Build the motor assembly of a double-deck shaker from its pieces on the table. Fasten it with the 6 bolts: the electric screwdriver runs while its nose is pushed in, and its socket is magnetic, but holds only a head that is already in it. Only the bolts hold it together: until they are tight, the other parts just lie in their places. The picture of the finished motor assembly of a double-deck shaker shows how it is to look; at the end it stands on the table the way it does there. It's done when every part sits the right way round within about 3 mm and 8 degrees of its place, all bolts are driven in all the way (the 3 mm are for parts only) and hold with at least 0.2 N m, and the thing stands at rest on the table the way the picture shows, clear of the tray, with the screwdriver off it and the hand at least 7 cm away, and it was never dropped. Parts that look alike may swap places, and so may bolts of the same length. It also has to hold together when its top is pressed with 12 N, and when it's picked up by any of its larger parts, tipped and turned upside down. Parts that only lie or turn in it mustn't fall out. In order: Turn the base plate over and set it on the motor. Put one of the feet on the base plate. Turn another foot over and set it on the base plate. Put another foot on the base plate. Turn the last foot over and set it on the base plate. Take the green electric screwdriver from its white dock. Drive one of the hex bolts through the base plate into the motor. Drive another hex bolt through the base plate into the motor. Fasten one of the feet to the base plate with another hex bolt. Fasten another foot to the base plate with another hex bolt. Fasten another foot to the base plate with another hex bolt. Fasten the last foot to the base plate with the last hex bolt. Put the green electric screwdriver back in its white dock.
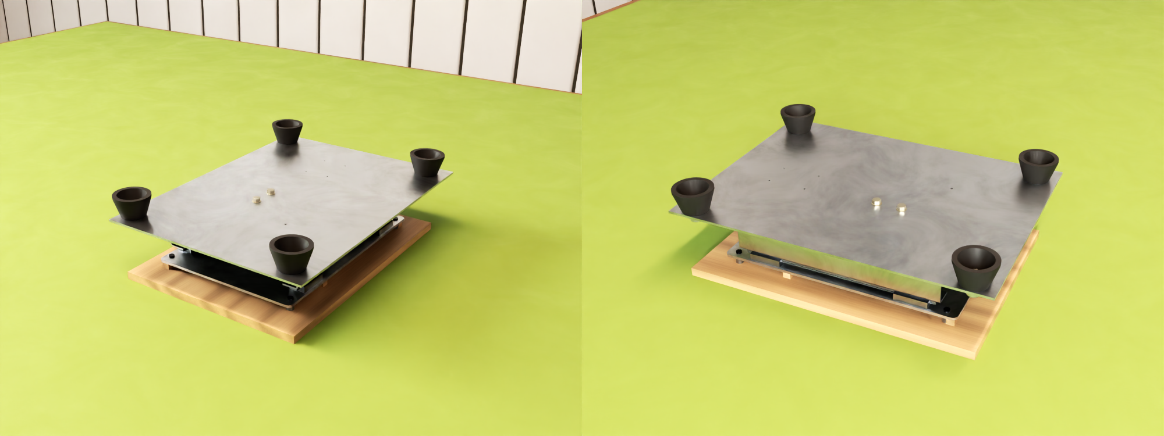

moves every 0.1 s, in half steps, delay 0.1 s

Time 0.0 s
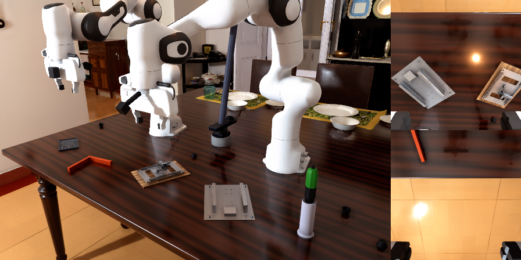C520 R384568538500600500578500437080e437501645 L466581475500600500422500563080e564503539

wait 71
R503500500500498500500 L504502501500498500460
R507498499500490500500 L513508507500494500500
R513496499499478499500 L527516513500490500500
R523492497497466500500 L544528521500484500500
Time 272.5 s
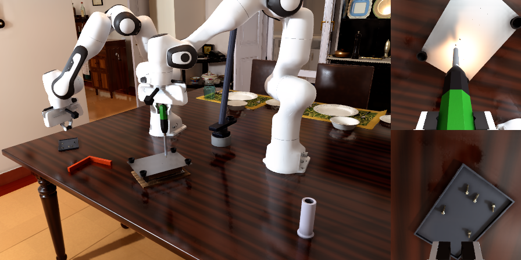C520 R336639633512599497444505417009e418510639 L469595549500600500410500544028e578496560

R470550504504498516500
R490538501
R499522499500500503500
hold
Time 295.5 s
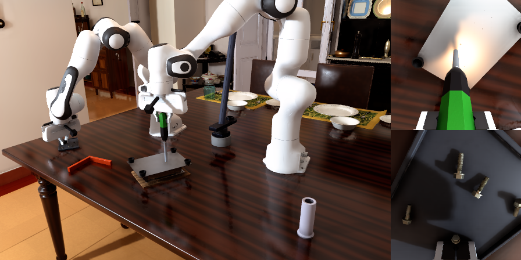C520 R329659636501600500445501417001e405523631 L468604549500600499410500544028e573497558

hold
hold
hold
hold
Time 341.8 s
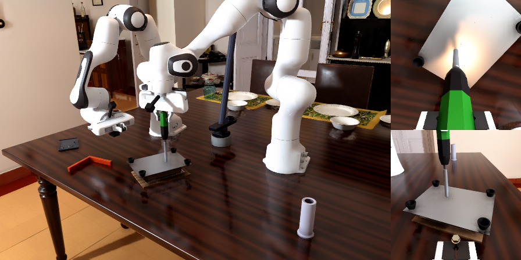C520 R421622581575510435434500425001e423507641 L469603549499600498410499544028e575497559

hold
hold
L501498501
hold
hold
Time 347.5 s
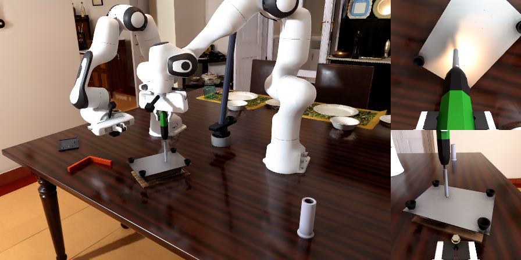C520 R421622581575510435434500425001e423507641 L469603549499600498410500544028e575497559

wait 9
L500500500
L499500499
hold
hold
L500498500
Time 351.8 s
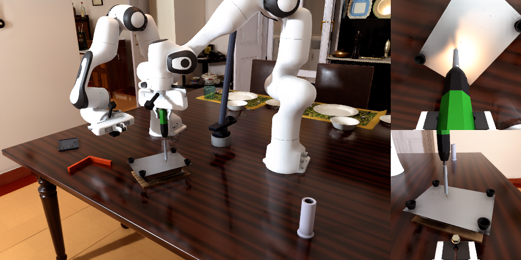C520 R421622581575510435434500425001e423507641 L468600549500600499410500544028e576497559

hold
hold
hold
hold
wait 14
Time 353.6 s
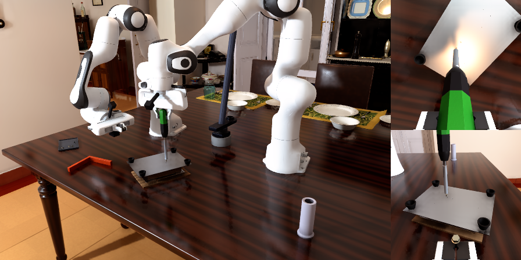C520 R421622581575510435434500425001e423507641 L468600549500600499410500544028e576497559

hold
hold
hold
hold
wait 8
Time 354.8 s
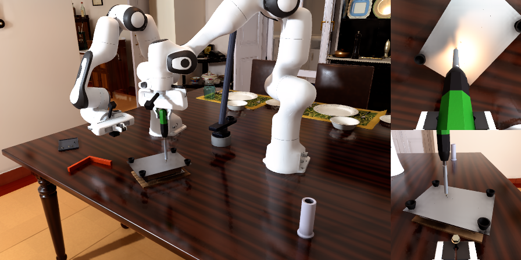C520 R421622581575510435434500425001e423507641 L468600549500600499410500544028e576497559

hold
hold
hold
hold
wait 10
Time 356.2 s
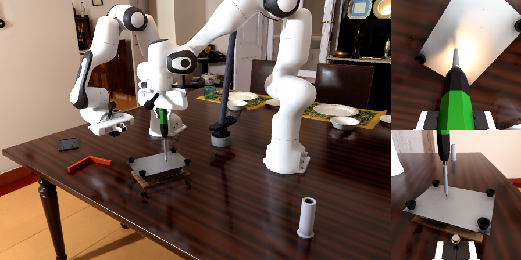C520 R421622581575510435434500425001e423507641 L468600549500600499410500544028e576497559

hold
hold
hold
hold
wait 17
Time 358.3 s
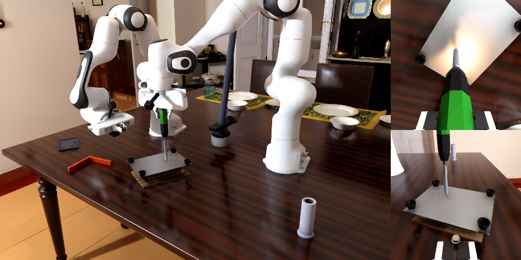C520 R421622581575510435434500425001e423507641 L468600549500600499410500544028e576497559

hold
hold
hold
hold
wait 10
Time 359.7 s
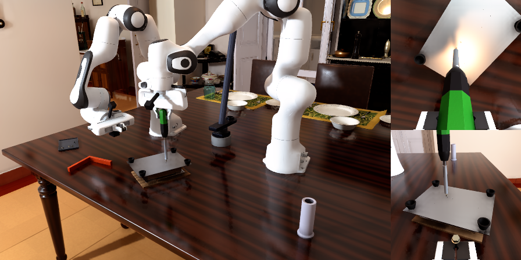C520 R421622581575510435434500425001e423507641 L468600549500600499410500544028e576497559

hold
hold
hold
hold
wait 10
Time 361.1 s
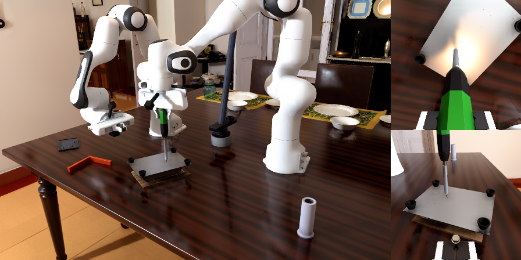C520 R421622581575510435434500425001e423507641 L468600549500600499410500544028e576497559

hold
hold
hold
hold
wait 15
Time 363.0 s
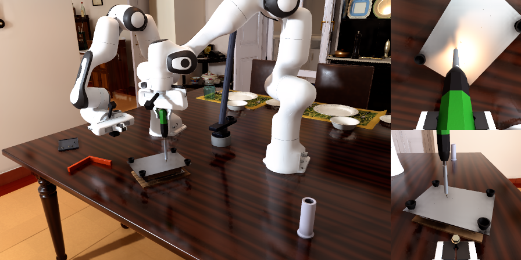C520 R421622581575510435434500425001e423507641 L468600549500600499410500544028e576497559

hold
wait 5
L500500500
hold
hold
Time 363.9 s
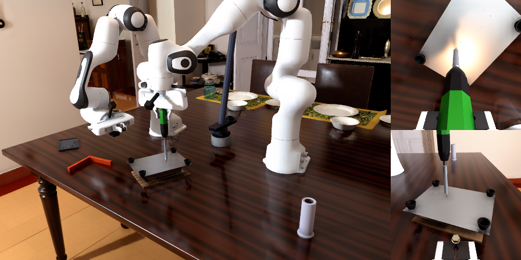C520 R421622581575510435434500425001e423507641 L468600549500600499410500544028e576497559

L499500501
hold
hold
hold
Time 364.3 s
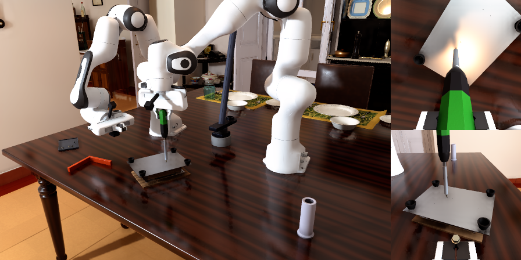C520 R421622581575510435434500425001e423507641 L468601549500600499410500544028e575497559

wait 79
L499498499
hold
hold
L499500499
hold
hold
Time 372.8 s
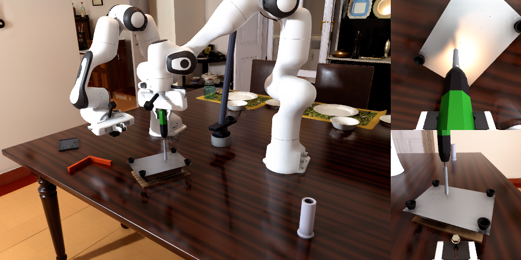C520 R421622581575510435434500425001e423507641 L468601549500600499410500544028e575497559

hold
hold
hold
hold
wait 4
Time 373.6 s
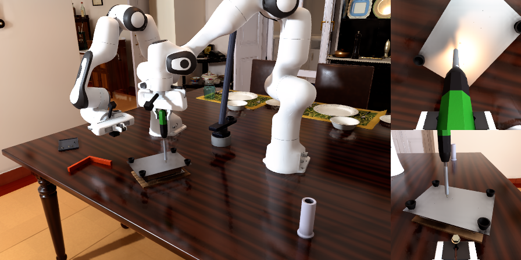C520 R421622581575510435434500425001e423507641 L468601549500600499410500544028e575497559

hold
hold
hold
hold
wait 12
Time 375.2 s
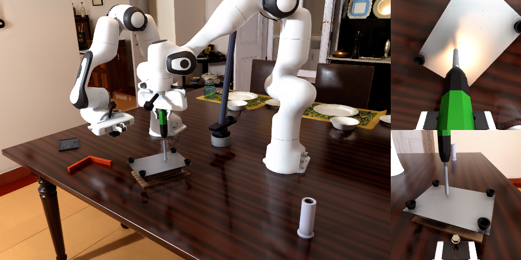C520 R421622581575510435434500425001e423507641 L468601549500600499410500544028e575497559

hold
hold
hold
hold
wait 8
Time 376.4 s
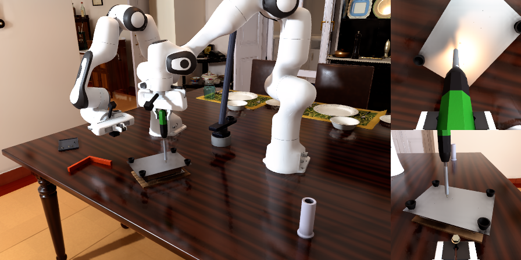C520 R421622581575510435434500425001e423507641 L468601549500600499410500544028e575497559

hold
hold
hold
hold
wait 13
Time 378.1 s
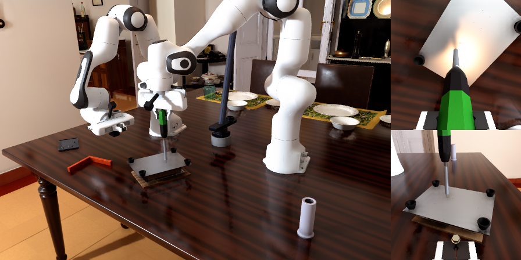C520 R421622581575510435434500425001e423507641 L468601549500600499410500544028e575497559

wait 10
L500500500
hold
L500502500
hold
L500502500
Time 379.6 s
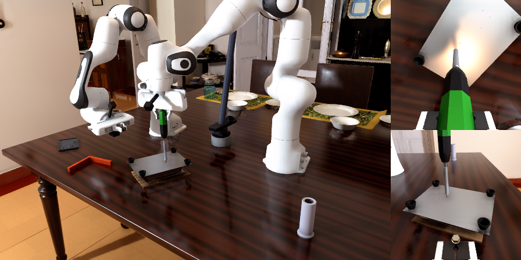C520 R421622581575510435434500425001e423507641 L468601549500600499410500544028e575497559

hold
L500502500
L500502500
L500502500
